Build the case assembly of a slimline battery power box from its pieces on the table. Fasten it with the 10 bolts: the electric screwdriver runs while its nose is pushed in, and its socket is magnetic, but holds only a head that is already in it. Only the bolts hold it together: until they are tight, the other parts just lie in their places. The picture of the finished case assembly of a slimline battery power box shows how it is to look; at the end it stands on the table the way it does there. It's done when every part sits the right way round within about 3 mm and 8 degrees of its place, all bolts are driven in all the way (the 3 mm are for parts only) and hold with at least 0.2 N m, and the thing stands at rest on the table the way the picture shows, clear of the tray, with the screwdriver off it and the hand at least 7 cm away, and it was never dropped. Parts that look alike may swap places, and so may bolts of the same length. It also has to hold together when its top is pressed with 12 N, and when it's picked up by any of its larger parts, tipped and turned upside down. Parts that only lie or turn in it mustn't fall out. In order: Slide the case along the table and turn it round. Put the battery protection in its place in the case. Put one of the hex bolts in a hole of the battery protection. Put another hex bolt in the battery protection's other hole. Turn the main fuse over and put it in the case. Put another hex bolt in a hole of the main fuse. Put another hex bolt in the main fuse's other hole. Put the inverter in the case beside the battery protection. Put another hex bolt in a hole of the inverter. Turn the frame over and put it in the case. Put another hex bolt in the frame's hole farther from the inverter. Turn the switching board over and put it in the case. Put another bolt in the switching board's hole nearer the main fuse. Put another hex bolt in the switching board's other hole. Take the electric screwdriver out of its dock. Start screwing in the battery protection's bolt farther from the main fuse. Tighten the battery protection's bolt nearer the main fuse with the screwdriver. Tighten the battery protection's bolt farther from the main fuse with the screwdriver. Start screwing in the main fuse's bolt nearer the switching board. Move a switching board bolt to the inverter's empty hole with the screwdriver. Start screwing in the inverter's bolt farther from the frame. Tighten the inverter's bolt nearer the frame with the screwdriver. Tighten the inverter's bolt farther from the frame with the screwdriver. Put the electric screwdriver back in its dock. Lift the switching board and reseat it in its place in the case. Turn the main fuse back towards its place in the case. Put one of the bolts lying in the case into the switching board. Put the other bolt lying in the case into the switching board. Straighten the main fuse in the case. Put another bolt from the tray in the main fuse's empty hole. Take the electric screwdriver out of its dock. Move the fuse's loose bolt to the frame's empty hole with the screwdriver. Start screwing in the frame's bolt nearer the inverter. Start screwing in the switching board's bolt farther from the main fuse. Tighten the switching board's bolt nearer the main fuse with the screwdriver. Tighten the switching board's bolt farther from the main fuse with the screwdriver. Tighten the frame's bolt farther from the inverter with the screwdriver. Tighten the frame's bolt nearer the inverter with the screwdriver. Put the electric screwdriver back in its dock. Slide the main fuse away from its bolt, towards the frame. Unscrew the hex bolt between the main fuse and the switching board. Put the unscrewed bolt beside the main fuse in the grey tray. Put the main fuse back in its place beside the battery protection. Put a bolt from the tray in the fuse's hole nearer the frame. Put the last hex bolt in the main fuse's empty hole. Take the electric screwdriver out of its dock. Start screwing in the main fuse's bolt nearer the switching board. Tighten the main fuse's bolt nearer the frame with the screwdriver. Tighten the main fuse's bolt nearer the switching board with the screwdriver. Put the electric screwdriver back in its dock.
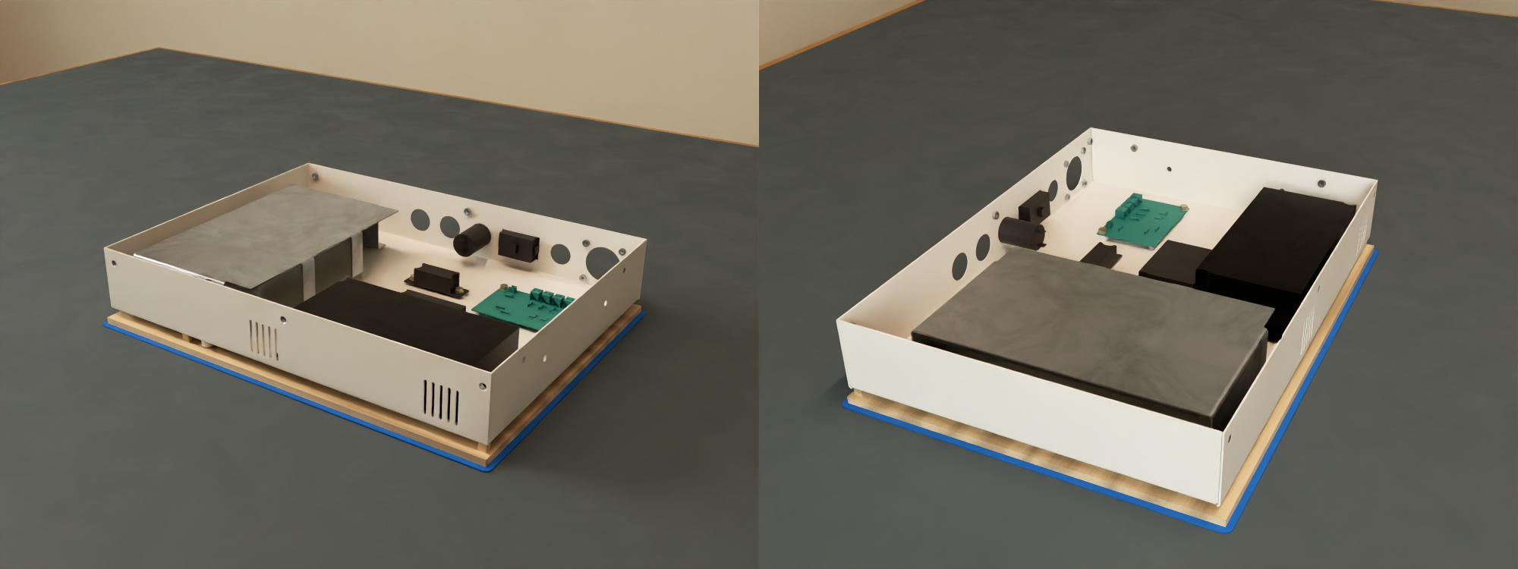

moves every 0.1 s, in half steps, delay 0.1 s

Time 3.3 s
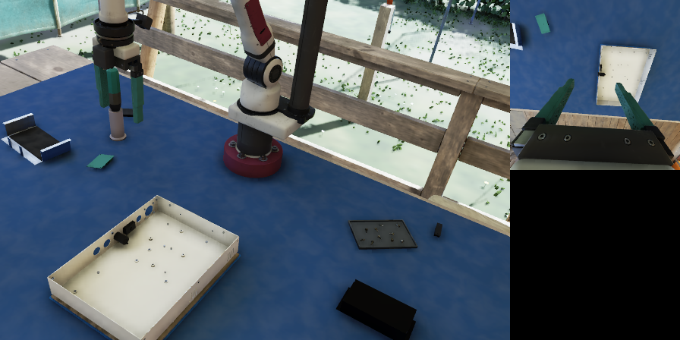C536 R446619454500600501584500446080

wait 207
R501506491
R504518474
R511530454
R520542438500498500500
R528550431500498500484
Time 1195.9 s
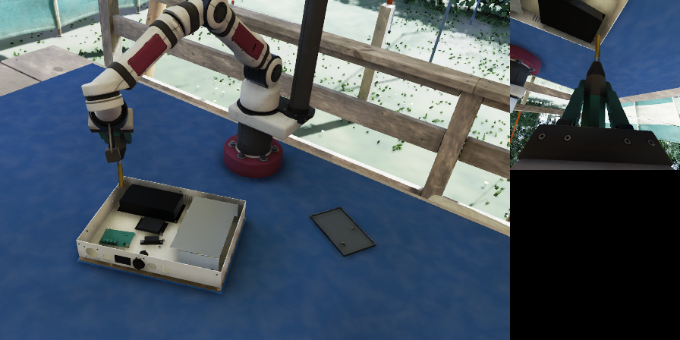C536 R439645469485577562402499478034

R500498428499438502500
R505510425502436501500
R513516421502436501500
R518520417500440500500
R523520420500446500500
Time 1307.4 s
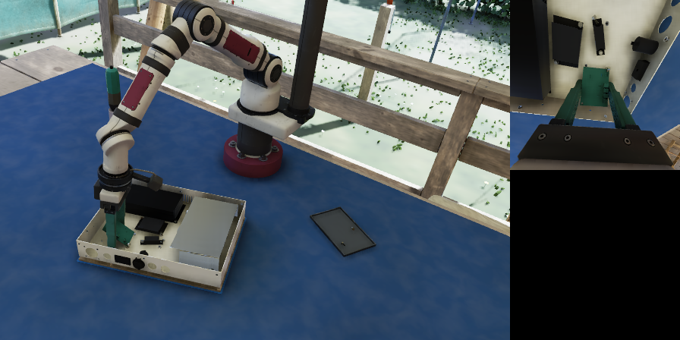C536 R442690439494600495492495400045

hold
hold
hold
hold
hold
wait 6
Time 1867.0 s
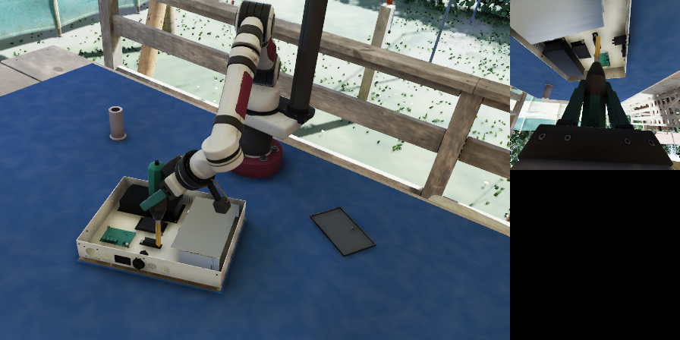C536 R463658434445576533448500414034

R500508500
R500508500
hold
hold
hold
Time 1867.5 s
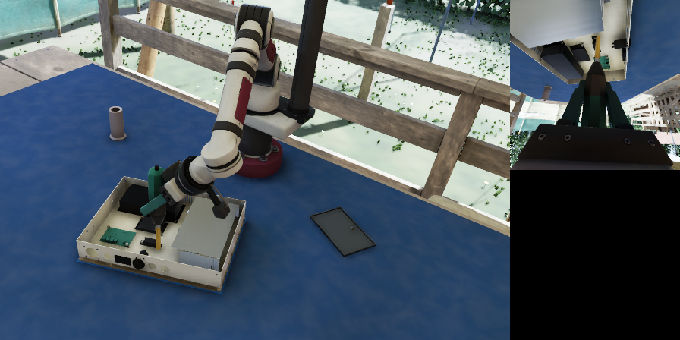C536 R463661434445576533448500414034

R500500500
hold
hold
hold
hold
hold
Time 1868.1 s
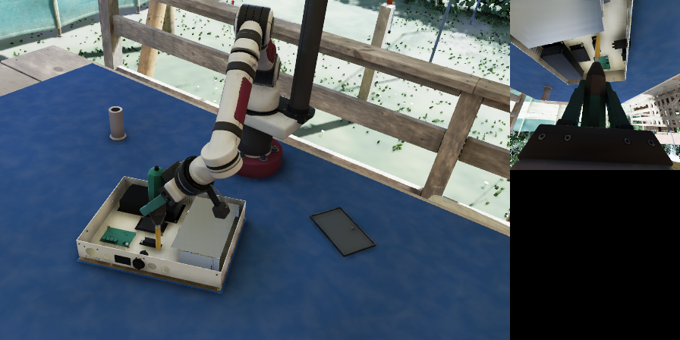C536 R463661434445577533448500414034

hold
hold
hold
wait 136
R503498500
R502500501
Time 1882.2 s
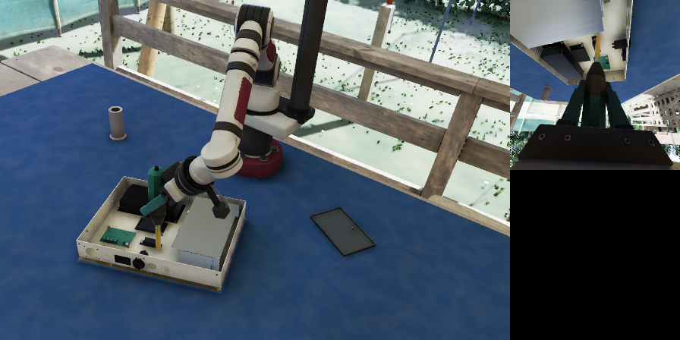C536 R463661434445577533448500414034

R502500501
R502500501
R503500502
hold
R500498503
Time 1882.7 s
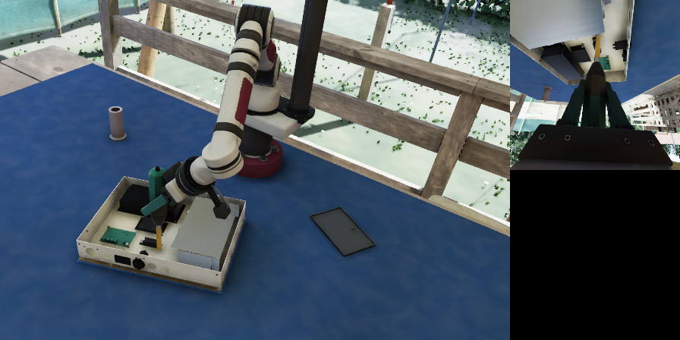C536 R463662435445577533449499414034

hold
hold
R500498500503500500500
hold
R500500500500500500500
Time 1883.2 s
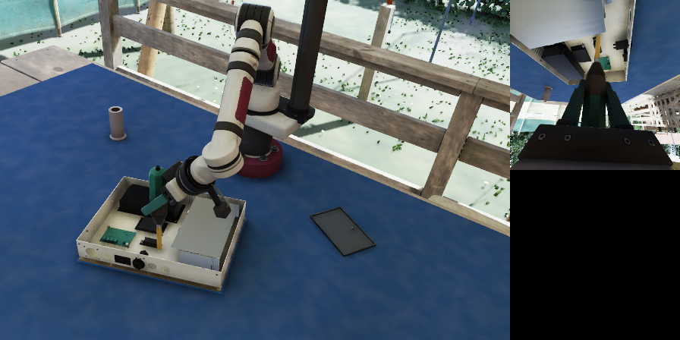C536 R463661435445576533448500414034

hold
hold
hold
hold
hold
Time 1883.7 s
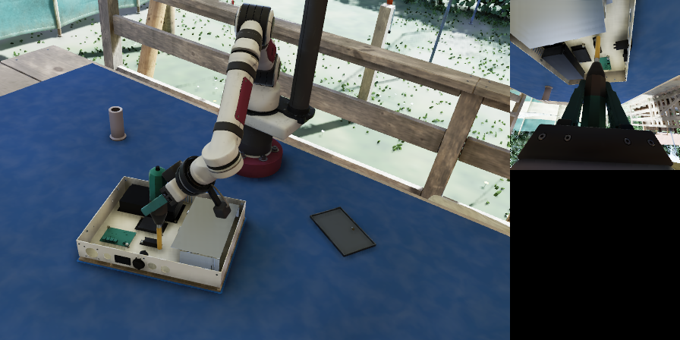C536 R463662435445577533448500414034

hold
hold
hold
hold
hold
hold
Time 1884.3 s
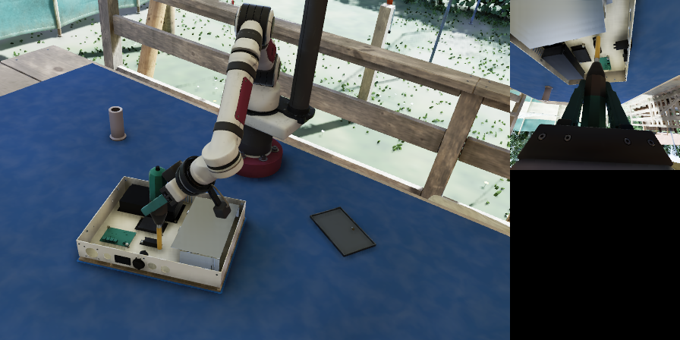C536 R463662435445577533448500414034

hold
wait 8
R500498500
R500498497
R500496497
R501488498
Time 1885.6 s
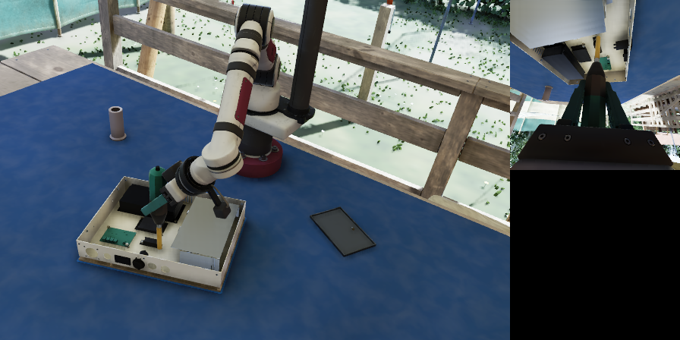C536 R463662435445576533448500414034

R501486498
R500490500
hold
hold
hold
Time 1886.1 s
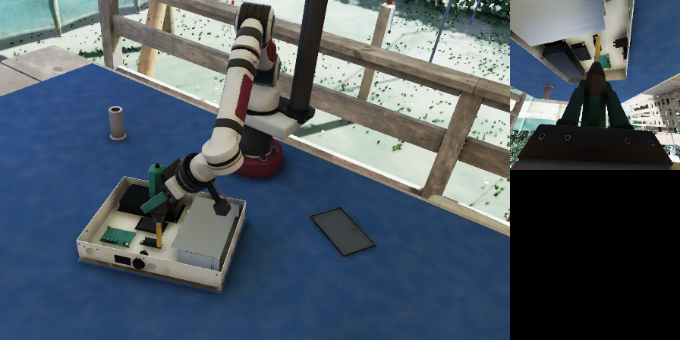C536 R463660435445576533448500414034

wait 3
R500496500
R502484501
R501474506
R501474508
R502482511
R503490507
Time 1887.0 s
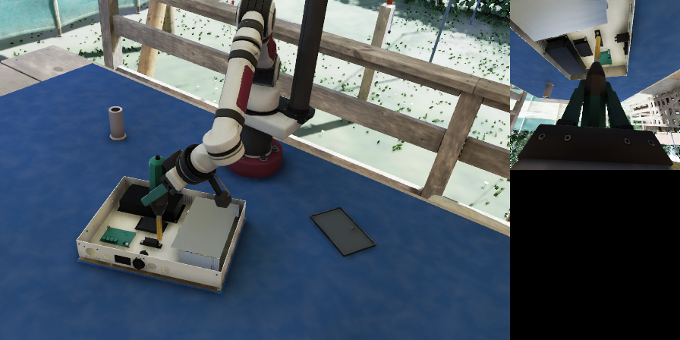C536 R463655436445577533449500414034

R500496503
hold
R500498500
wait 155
R500502500
R500510500
R502518501502502501500
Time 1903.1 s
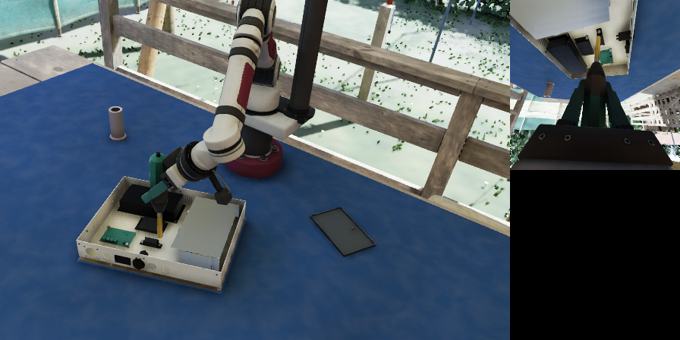C536 R463655437445576533448500414034

R503520500
R501516498
R498508499
R497502500
hold
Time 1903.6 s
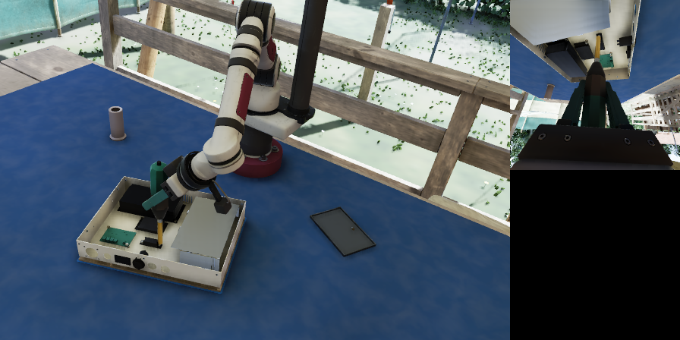C536 R463660437445576534448501415034

hold
R500498500
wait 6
R500498497
R500500497
R500502500
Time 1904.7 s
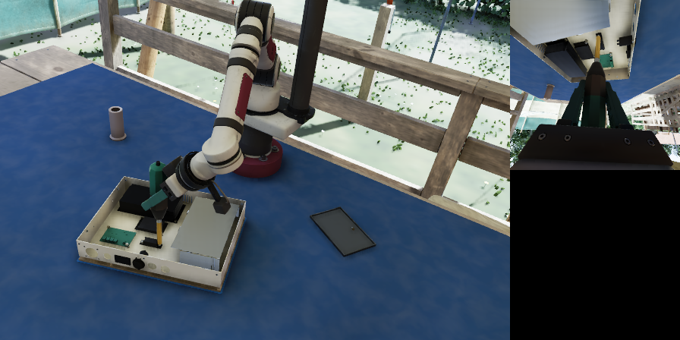C536 R463660437445576534448500415034

R500506500
R501510498
hold
hold
R500500500
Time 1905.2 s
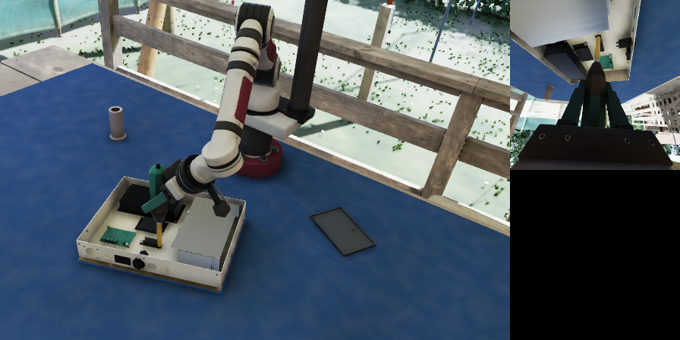C536 R463661436445576534448501415034

R500498500
hold
hold
hold
hold
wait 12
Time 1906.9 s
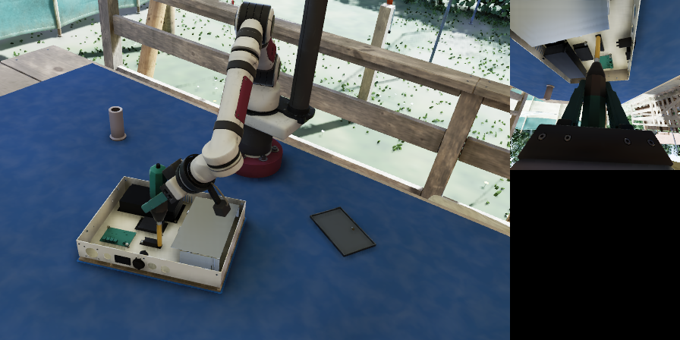C536 R463661436445576534448500415034

hold
hold
hold
hold
hold
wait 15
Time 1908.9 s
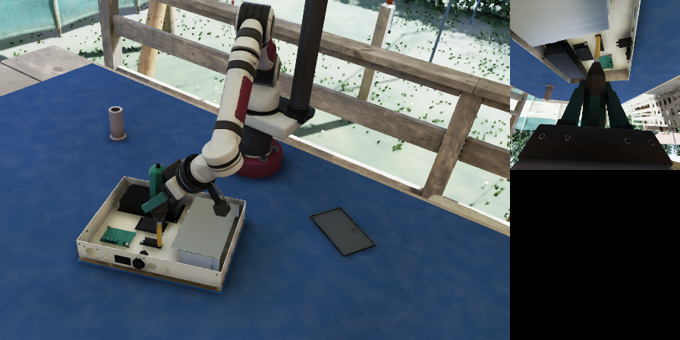C536 R463661436445576534448500415034

hold
hold
hold
hold
hold
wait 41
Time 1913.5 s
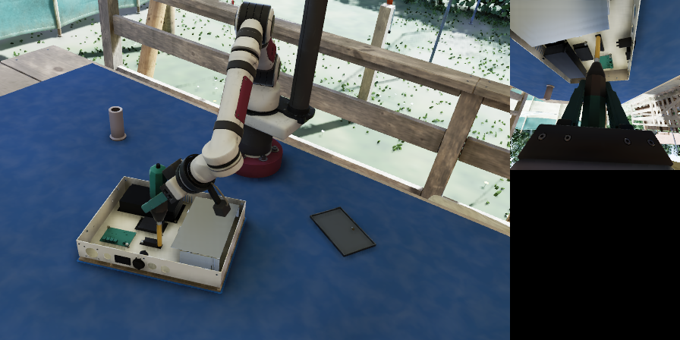C536 R463661436445576534448500415034

hold
hold
hold
hold
hold
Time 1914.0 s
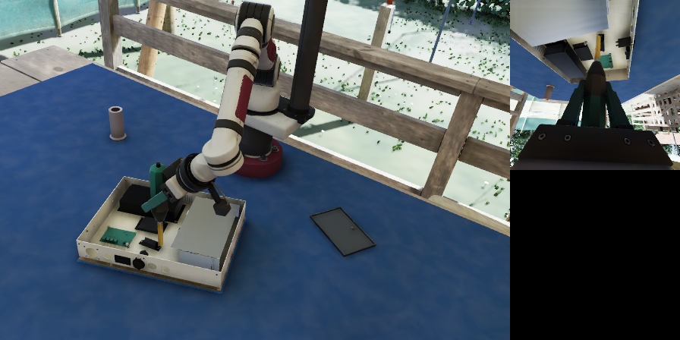C536 R463660436445576534448500415034

hold
hold
R499504502500500500500
hold
hold
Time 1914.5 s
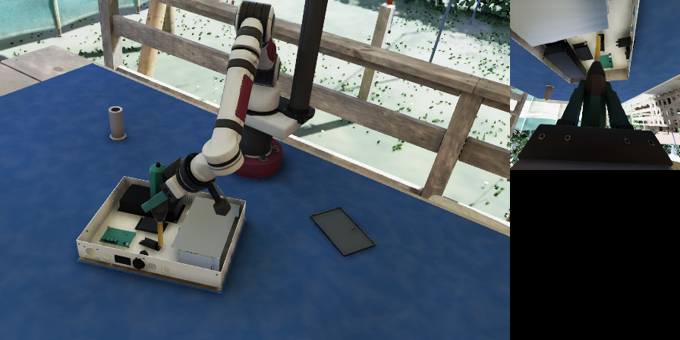C536 R463660436445576534448500415034

R499506502
R499510502
R499512502
R499514502
R499516502
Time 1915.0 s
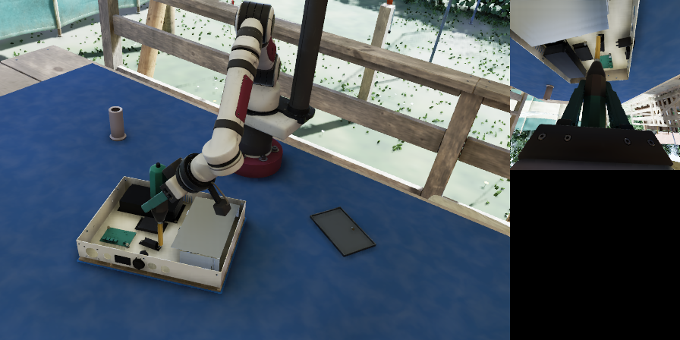C536 R463661436445576534448500415034

hold
hold
hold
hold
hold
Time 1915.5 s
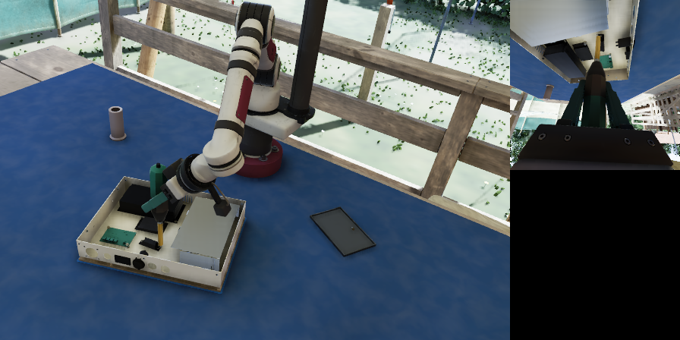C536 R463661436444576534448500415034

R498514503
R498508503
R499506502
hold
hold
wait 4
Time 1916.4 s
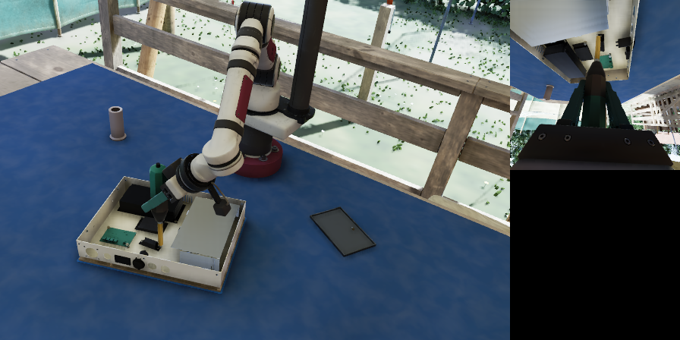C536 R463661436445576534448500415034

hold
hold
R499504502
hold
R500502500
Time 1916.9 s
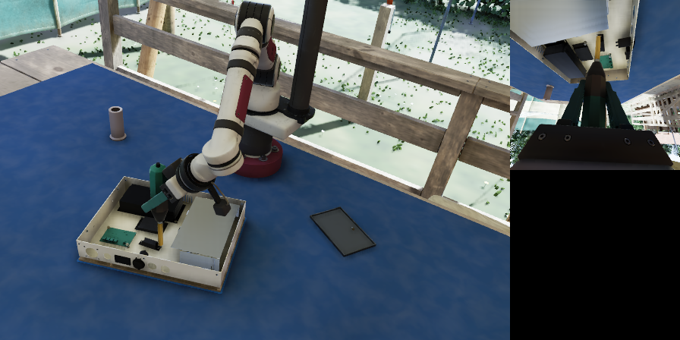C536 R463661436445576534448500415034

R501502498
hold
hold
hold
hold
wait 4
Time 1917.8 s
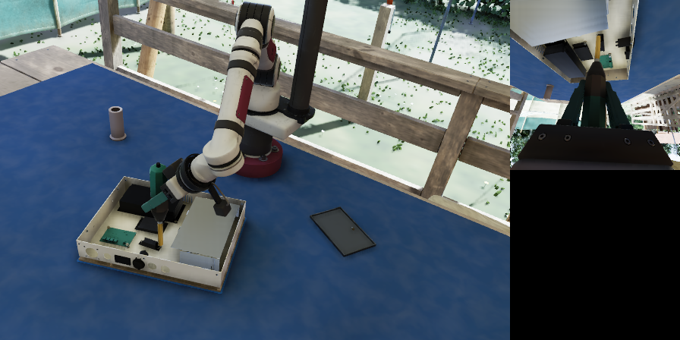C536 R463660436444576534448500415034

hold
hold
hold
hold
hold
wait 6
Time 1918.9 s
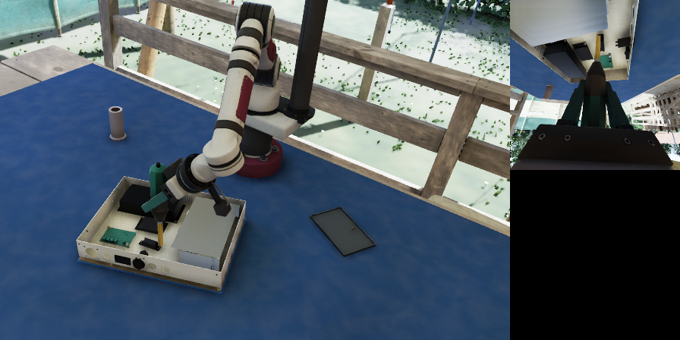C536 R463660436444576534448500415034

hold
hold
hold
hold
hold
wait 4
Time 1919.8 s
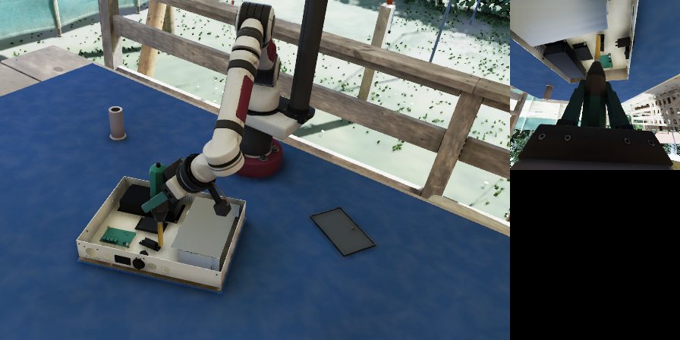C536 R463660436444576534448500415034

hold
hold
hold
hold
hold
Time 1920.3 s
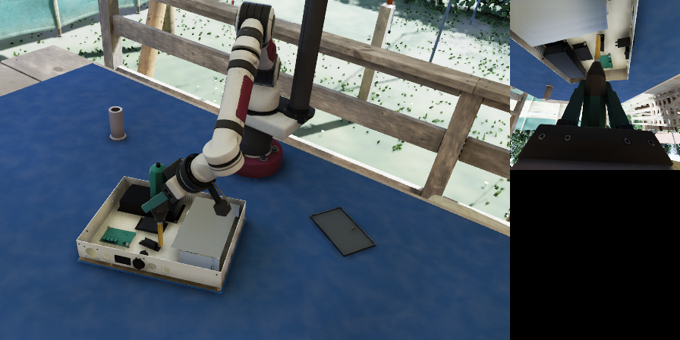C536 R463660436444576534448500415034

hold
hold
hold
hold
hold
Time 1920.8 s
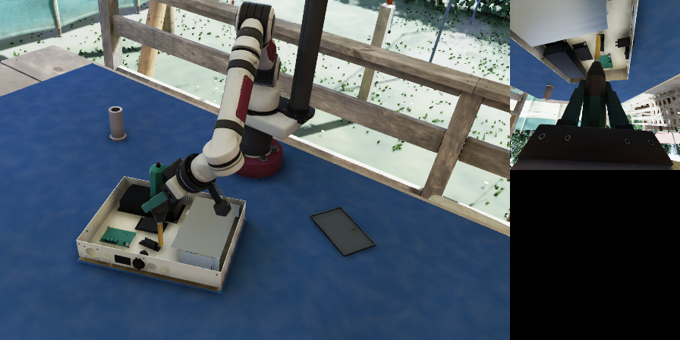C536 R463660436444576534448500415034

hold
hold
hold
hold
hold
